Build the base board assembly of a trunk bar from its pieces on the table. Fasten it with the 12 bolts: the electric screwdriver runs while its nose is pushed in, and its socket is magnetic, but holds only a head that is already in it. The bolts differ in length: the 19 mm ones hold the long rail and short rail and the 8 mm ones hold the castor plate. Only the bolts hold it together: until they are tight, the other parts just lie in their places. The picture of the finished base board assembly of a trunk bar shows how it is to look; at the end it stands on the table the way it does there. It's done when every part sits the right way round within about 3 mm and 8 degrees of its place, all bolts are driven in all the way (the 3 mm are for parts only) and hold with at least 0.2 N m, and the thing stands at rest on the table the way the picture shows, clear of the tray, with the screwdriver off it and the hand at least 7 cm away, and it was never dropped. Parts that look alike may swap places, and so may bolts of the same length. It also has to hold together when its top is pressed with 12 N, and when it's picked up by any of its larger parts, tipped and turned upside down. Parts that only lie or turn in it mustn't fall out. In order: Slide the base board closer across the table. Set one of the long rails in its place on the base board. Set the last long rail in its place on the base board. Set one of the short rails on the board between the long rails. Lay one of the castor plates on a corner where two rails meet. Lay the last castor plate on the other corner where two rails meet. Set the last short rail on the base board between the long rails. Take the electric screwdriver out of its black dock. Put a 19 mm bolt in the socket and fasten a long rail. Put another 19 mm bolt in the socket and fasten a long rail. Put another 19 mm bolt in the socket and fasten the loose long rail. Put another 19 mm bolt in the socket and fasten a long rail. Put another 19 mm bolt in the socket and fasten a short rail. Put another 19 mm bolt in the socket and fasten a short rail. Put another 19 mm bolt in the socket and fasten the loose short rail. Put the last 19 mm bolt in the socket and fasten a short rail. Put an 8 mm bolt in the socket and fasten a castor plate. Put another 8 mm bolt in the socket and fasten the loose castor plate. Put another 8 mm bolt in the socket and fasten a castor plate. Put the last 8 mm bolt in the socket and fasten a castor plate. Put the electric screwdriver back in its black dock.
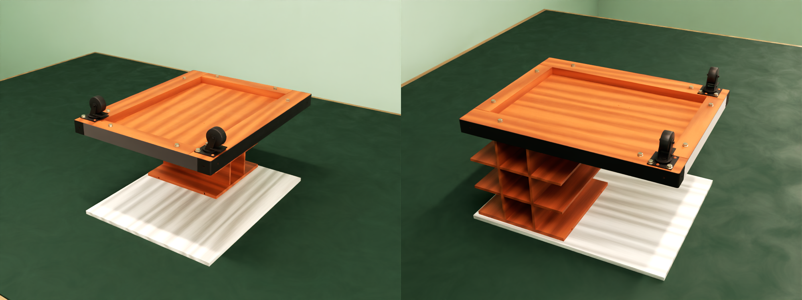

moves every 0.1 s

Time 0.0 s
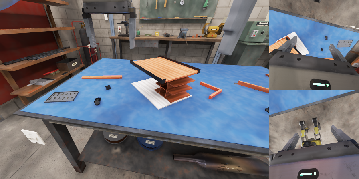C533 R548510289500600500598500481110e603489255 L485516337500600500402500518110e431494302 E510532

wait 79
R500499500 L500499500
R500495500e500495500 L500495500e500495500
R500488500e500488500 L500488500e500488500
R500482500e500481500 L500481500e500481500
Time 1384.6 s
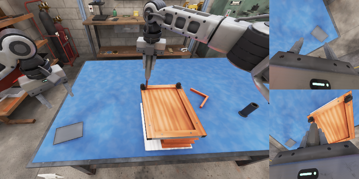C546 R518573360500600501598500478029e567525307 L430583319500600500428500430070e384554270 E500545

hold
hold
hold
hold
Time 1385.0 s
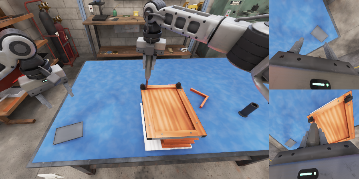C546 R518573360500600501598500478029e567525307 L430583319500600500428500430070e384554270 E500545

hold
hold
hold
hold
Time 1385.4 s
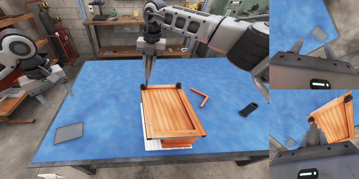C546 R518573360500600501598500478029e567525307 L430583319500600500428500430070e384554270 E500545

hold
hold
hold
hold
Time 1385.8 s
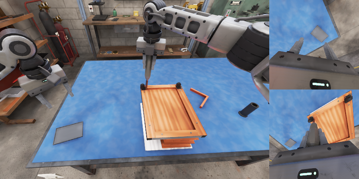C546 R518573360500600501598500478029e567525307 L430583319500600500428500430070e384554270 E500545

hold
hold
hold
hold
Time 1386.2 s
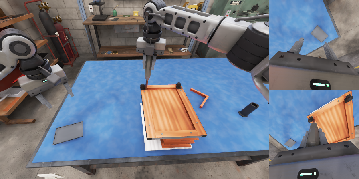C546 R518573360500600501598500478029e567525307 L430583319500600500428500430070e384554270 E500545

hold
hold
hold
hold
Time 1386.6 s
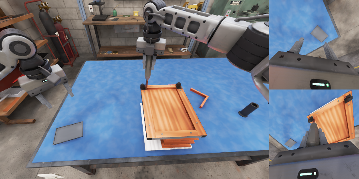C546 R518573360500600501598500478029e567525307 L430583319500600500428500430070e384554270 E500545

hold
hold
hold
hold
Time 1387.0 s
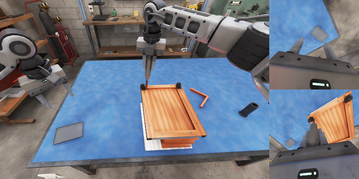C546 R518573360500600501598500478029e567525307 L430583319500600500428500430070e384554270 E500545

hold
hold
hold
hold
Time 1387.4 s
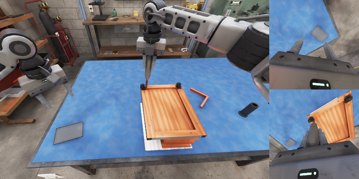C546 R518573360500600501598500478029e567525307 L430583319500600500428500430070e384554270 E500545

hold
hold
hold
hold
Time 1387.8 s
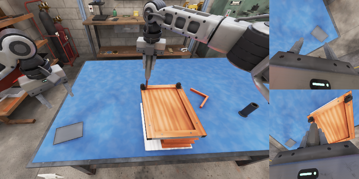C546 R518573360500600501598500478029e567525307 L430583319500600500428500430070e384554270 E500545

hold
hold
hold
hold
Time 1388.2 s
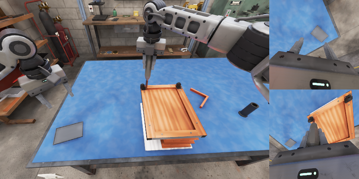C546 R518573360500600501598500478029e567525307 L430583319500600500428500430070e384554270 E500545

hold
hold
hold
hold
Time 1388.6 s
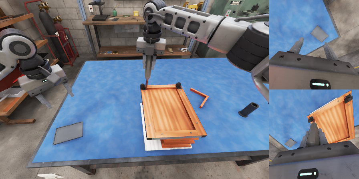C546 R518573360500600501598500478029e567525307 L430583319500600500428500430070e384554270 E500545

hold
hold
hold
hold
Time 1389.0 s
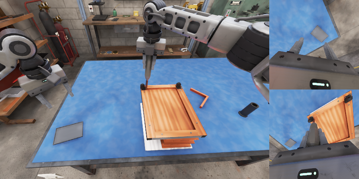C546 R518573360500600501598500478029e567525307 L430583319500600500428500430070e384554270 E500545

hold
hold
hold
R500504500 L500498501
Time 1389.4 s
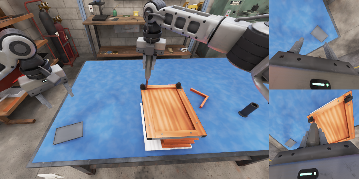C546 R518573360500600501598500478029e567525307 L430583319500600500428500430070e384554270 E500545

R500496500 L500491501e498490502
R500481499 L500482501e496481504
R500465497 L500472501e496476506
R505453493 L500467499e498475507
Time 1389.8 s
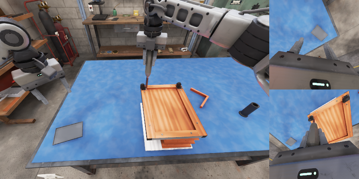C546 R518568359500600500598500478029e567521306 L430577319500600500428500430070e383548271 E500545

R517457486 L499468498e499477506
R528465481e532481490 L499475499e499482504
R534469478e538478485 L500483500
R535471476e538475481 L500491500e500492501
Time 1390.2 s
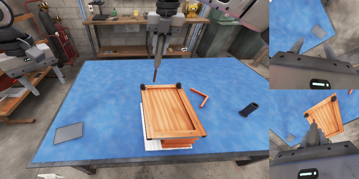C546 R528549352499600500598501478029e578513302 L429564318500600500429500430070e382540273 E500545

R535472474e536474478
R535471474e533475475
R535471474e530476473 L500500500
R533472476e526477472
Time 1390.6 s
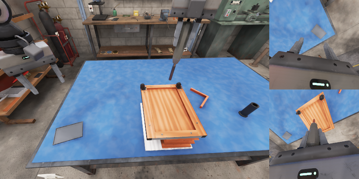C546 R543537341499600500598501478029e592502292 L429563318500600500429500430070e382539273 E500545

R530474479e522481475
R524479484e516485480
R516486489
R509492494e505493491
